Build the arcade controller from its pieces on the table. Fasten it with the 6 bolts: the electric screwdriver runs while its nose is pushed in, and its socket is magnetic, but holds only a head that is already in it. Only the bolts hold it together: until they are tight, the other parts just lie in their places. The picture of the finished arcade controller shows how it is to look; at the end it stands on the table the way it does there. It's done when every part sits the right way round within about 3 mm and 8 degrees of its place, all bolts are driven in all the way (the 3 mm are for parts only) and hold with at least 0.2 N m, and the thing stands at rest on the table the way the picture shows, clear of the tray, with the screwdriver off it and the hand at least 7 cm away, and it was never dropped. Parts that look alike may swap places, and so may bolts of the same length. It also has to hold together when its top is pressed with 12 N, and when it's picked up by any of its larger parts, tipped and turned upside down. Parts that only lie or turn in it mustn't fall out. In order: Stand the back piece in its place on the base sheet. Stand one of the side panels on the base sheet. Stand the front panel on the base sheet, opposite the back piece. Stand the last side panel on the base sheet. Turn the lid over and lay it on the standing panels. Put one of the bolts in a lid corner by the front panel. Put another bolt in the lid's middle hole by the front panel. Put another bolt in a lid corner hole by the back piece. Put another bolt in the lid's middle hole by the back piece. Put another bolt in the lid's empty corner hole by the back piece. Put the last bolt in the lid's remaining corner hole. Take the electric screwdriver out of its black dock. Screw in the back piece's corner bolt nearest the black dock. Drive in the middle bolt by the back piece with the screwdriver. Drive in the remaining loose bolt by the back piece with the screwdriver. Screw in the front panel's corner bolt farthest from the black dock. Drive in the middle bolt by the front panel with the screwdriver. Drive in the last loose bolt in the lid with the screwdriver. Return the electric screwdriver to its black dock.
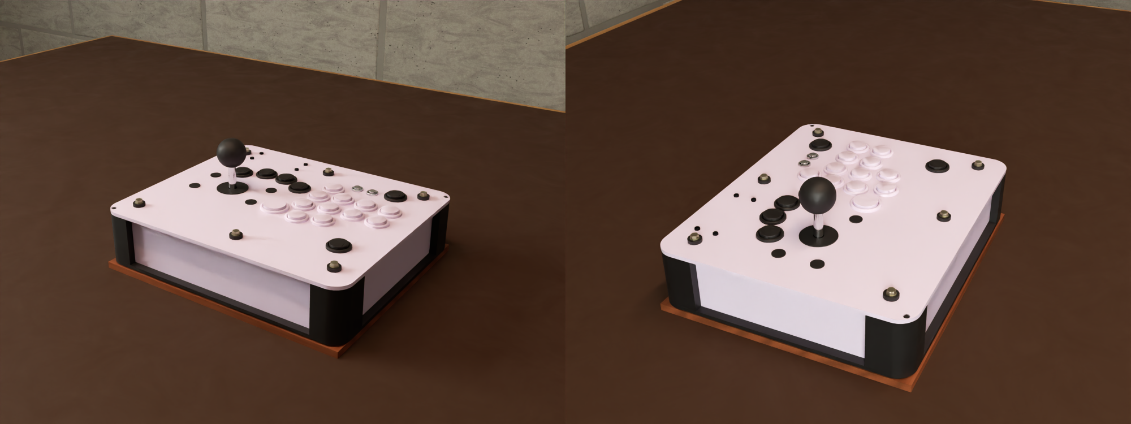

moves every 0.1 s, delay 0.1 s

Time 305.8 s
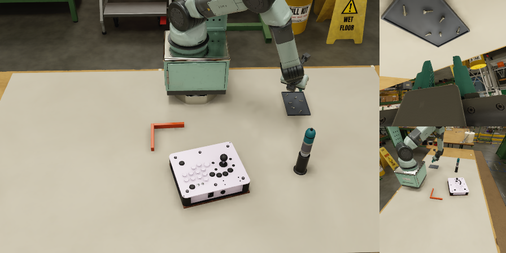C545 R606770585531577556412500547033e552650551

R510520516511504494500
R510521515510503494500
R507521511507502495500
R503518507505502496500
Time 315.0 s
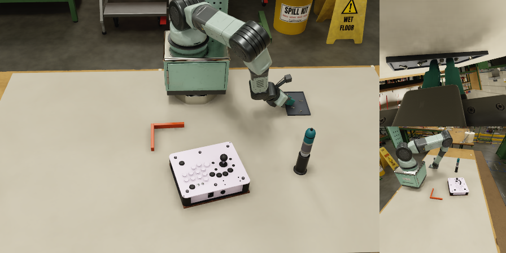C545 R603789584568561540450500586012e544680529

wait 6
R500500500500500500488
hold
hold
hold
hold
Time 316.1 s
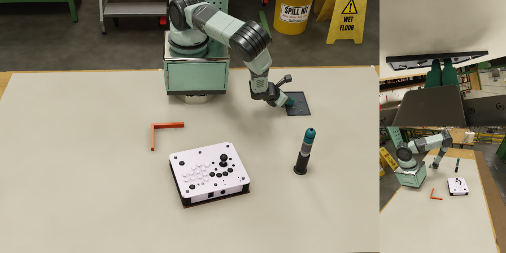C545 R603789584568561540450500586006e544680529

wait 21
R500499500
R500496500
R498492498499500501500
R493489495499499502500
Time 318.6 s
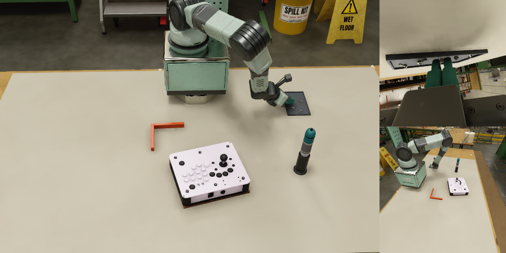C545 R603788584568562540450500586006e544679529

R485488491498497504500
R476488485496495506500
R466488479494493509500
R458490473492492511500e465468495
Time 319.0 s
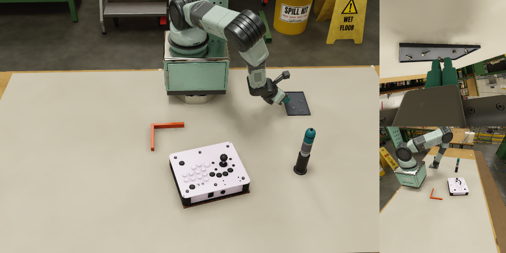C545 R594782578560569540444501583006e537667528

R453492471491490513500
R451493472489489514500
R452493472487488515500
R453492470486487516500e441491488
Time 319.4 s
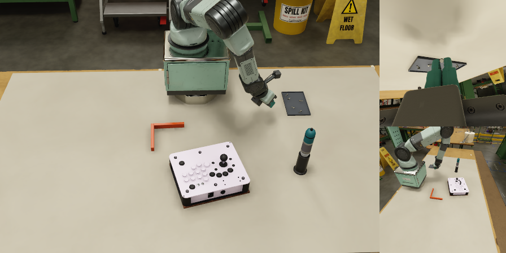C545 R576779568543583536434501575006e524658527

R454491466483486516500e450490494
R456490465482485517500
R458489460479484517500
R461488457479484516500
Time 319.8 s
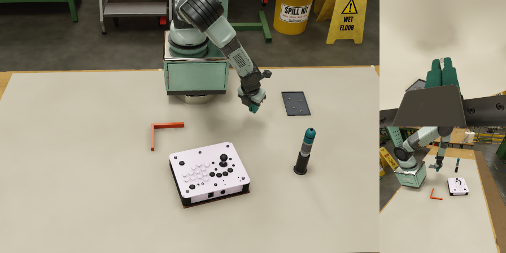C545 R556775551513598517419501558006e506648528

R465488454478484514500
R470489451478485513500
R473491449478486511500
R476492449479487509500
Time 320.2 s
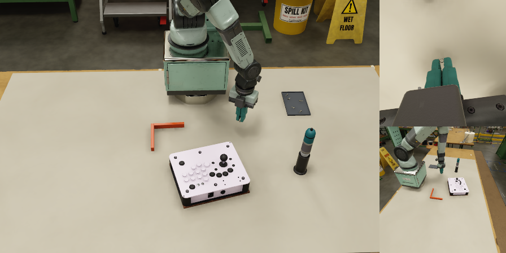C545 R542770532495599487408500540006e510639535

R478493452481488507500
R481496456484490505500
R484499463488492504500
R490503475492494503500
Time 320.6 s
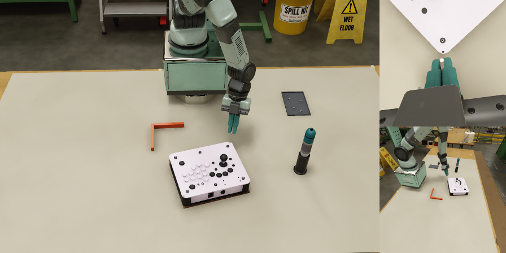C545 R534768514491593465403500526006e509638536

R494504485495497502500
R497505493
R499504498
hold
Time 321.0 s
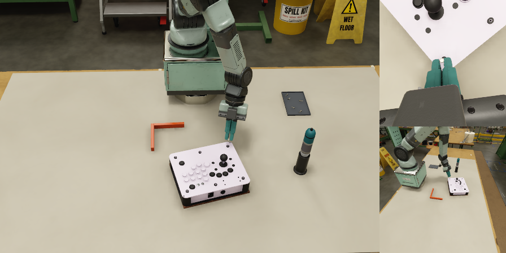C545 R533770510490591460403500523006e509640534

hold
R500500500
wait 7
R500501500
R500503500
R500505500
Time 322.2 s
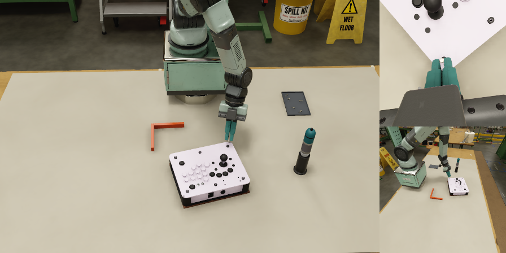C545 R533770510490591460403500523006e509641534

R499505501
R499505501e495506495
R499505501
R500505500
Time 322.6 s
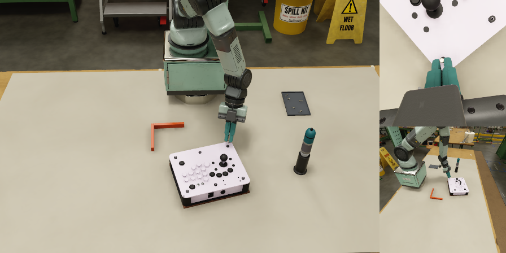C545 R532773510490591461403499523006e508643531

R500504500
R500504501
R499503501
R500503500
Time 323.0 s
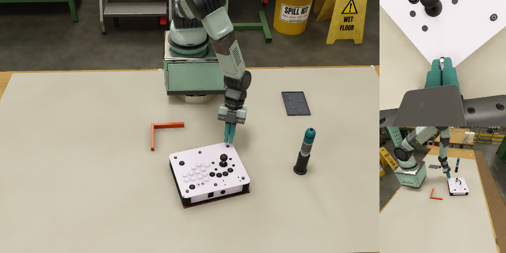C545 R532774510490591460403500523006e508645530

R500503499
R500503499
R500502500
R500500500
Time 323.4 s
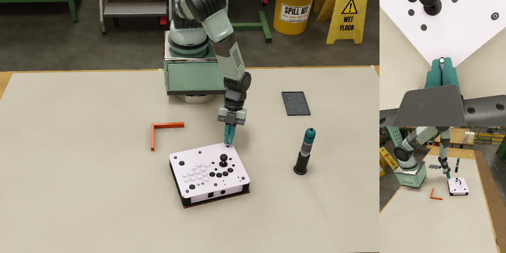C545 R532775510490591460403500523006e508646530

hold
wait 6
R500501501
hold
R499501501
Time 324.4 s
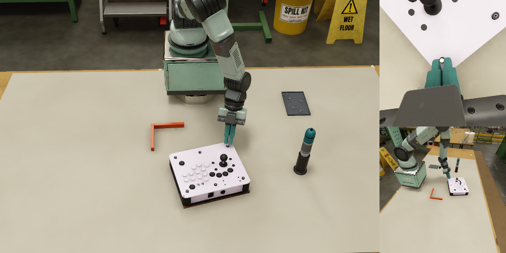C545 R532776510490591460403500523006e508646529

hold
R498501500500500500500
hold
hold
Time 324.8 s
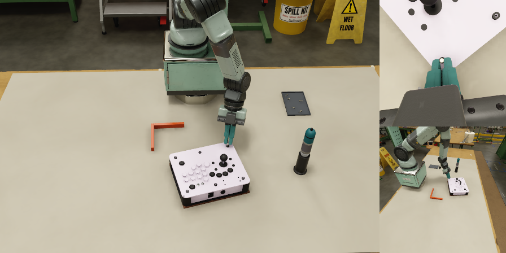C545 R532776510491591460403500523006e508646529

R498500499
R499500499
hold
R500500499
R500501500
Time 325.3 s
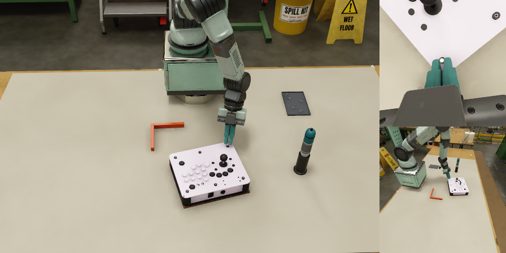C545 R532776510491591460403500523006e508646529

hold
hold
R500500501
hold
hold
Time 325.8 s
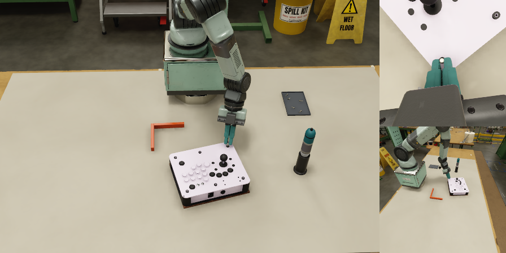C545 R532776510490591460403500523006e508647529

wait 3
R500501500
R500502500
hold
hold
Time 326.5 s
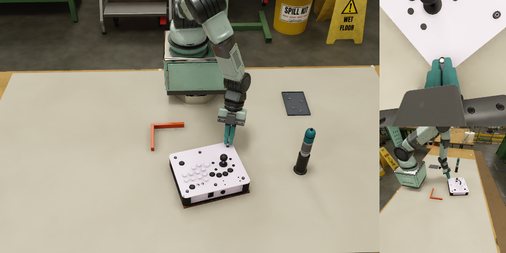C545 R532777510490591460403500523006e508647529

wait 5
R500500500500500500514
R500500500500500500508
hold
hold
hold
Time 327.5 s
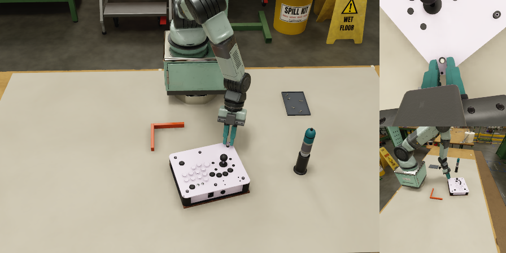C545 R532777510490591460403500523014e508647529

hold
hold
hold
hold
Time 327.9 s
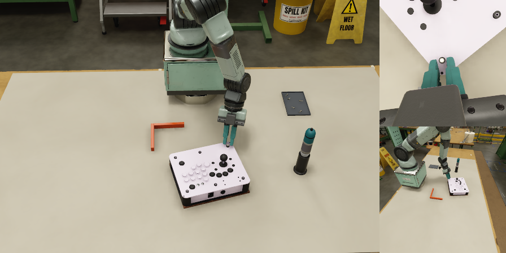C545 R532777510490591460403500523014e508647529

hold
hold
hold
hold
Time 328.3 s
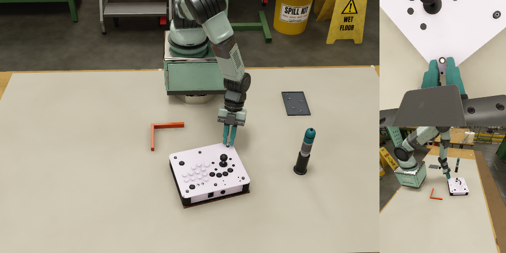C545 R532777510490591460403500523014e508647529

hold
hold
hold
hold
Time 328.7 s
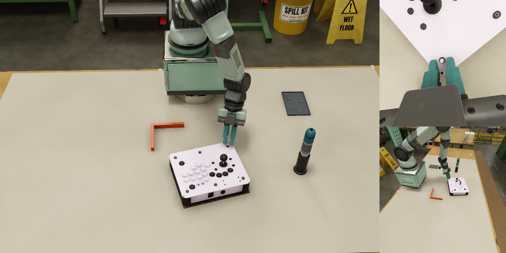C545 R532777510490591460403500523014e508647529

hold
hold
hold
hold
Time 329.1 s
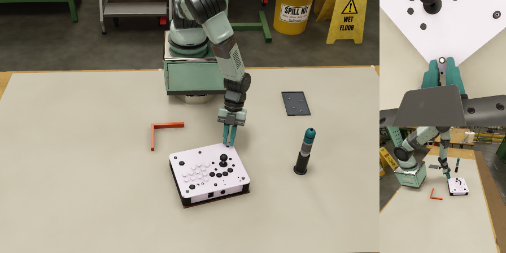C545 R532777510490591460403500523014e508647529

hold
hold
hold
hold
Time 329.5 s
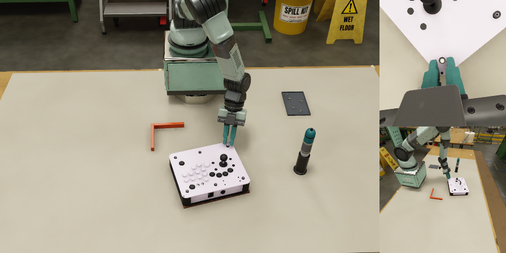C545 R532777510490591460403500523014e508647529

hold
hold
hold
hold
